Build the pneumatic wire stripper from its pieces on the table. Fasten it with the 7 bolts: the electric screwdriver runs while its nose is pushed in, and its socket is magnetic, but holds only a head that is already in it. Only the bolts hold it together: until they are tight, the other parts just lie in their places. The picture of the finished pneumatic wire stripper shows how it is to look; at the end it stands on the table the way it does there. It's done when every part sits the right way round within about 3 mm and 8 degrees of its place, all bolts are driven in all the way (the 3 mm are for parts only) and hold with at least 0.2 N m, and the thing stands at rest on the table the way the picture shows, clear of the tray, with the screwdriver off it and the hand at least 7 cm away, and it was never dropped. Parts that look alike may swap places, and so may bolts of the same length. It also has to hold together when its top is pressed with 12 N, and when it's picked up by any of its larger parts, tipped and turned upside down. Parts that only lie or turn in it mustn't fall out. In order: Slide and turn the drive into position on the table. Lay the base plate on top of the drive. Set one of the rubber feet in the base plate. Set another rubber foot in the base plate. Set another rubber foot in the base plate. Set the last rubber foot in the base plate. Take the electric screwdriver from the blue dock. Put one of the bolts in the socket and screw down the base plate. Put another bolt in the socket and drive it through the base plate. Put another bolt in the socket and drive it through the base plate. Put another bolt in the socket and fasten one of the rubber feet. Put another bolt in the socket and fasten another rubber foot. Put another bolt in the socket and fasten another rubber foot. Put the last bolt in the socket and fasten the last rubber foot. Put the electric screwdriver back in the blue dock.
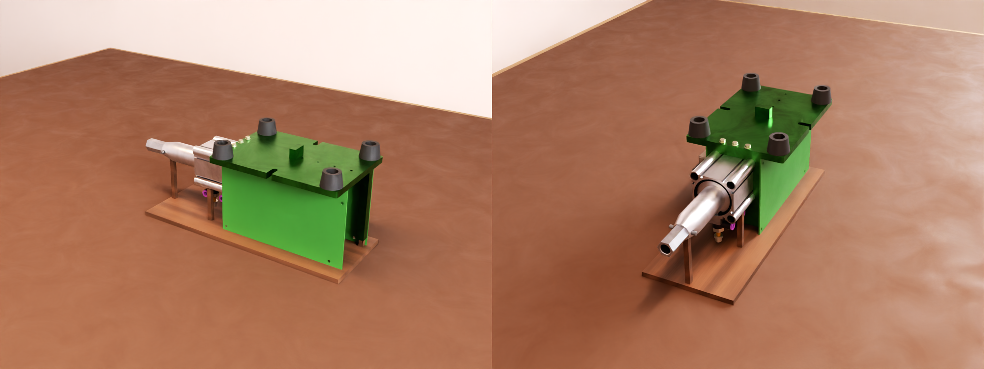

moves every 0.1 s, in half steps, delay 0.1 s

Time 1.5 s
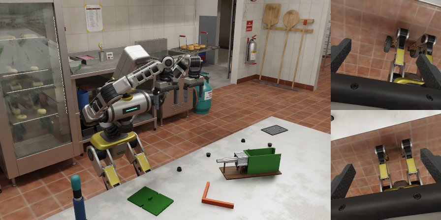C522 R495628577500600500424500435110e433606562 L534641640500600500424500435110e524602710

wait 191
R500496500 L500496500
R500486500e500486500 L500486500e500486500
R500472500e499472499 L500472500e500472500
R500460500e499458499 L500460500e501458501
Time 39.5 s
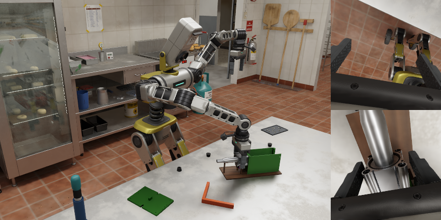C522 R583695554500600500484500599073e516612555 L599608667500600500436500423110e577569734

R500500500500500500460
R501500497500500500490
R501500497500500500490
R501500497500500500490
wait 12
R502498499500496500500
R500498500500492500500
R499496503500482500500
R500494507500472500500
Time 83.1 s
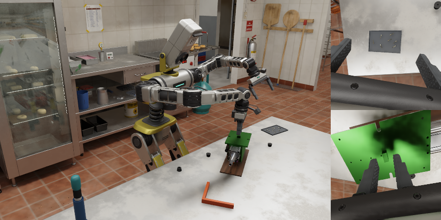C522 R591673594500600500461500408025e525614565 L649647673549582472414542472110e586611751

L520542406507558448500e523580477
L514518390503558443500e524570470
R498502501 L509494379501558435500e525564462
L507466376496554428500e526556459
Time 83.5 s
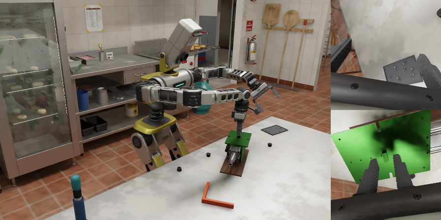C522 R591673594500600500461500408025e525614565 L654656654561563452432573508110e591628746

L504442378491550424500e524546456
L498424384489548421500e523538454
L486414392487548418500e523528454
L473414400488548417500
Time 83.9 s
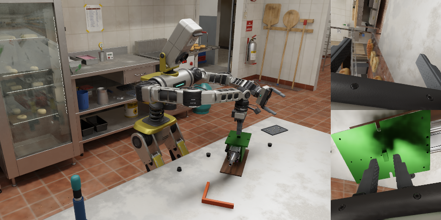C522 R591673594500600500461500408025e525614565 L655645628562525426487597521110e597639737

L460422409494548418500
L446440418501548421500
L436462425505548423500e523496451
L427486433511550426500e520498451
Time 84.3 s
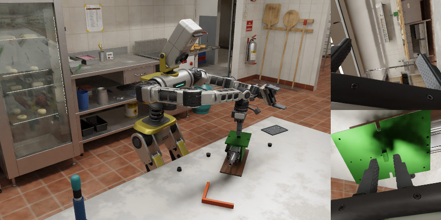C522 R591673594500600500461500408025e525614565 L646630607535491407550586510110e602642726

L426514441519550427500
L427538450526548430500
L433556460530548433500e519486452
L445572474537546435500
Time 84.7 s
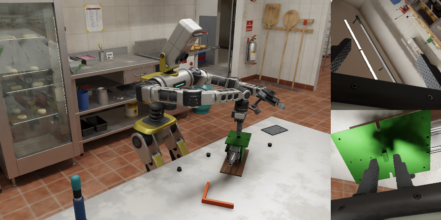C522 R591673594500600500461500408025e525614565 L630631594494495400588547492110e606640715

L461584487542542439500e514482455
L475588502544540443500
L491590515547538448500e510478457
L508582526549532451500
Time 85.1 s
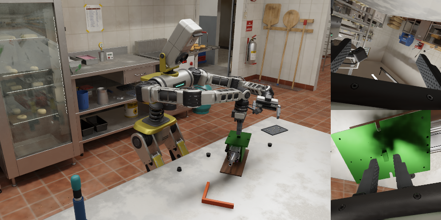C522 R591673594500600500461500408025e525614565 L621649591468533411595509469110e609637706

L521574536550528455500e508474461
L531564544550524460500
L540552550550520463500e503476465
L544538553549516465500
